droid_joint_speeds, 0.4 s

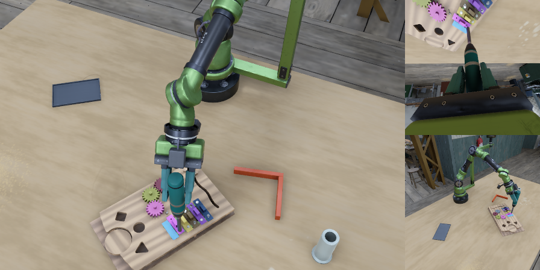R joints -55 28 -52 98 -125 -41 156, 521 146 197, 54 16 -83, -30 95 -1, 37. Camera 936 397 993, -57 -26 -78, -42 91 0

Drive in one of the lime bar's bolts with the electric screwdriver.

[0.00, 0.00, 0.00, 0.00, 0.00, 0.00, 0.00, 1.00]
